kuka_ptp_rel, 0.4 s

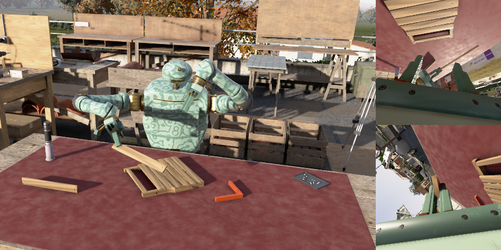R joints 123 62 -97 108 -126 46 -38, 692 -246 216, 80 34 -49, -58 23 -78, 8. L joints 126 24 -60 86 140 -118 23, 568 44 357, 26 -45 -86, 97 13 22, 62. Torso joints 144. Base. Camera 2139 6 826, -94 3 -33, 2 100 3

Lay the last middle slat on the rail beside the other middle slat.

R: PTP_REL {A1 3.87, A2 1.21, A3 -0.15, A4 7.22, A5 9.12, A6 -8.40, A7 -26.21}
R: GRIP(0.0)
L: PTP_REL {A1 -0.81, A2 0.10, A3 0.02, A4 0.32, A5 -0.56, A6 0.33, A7 -0.23}
SET_torso({t1 3.6})
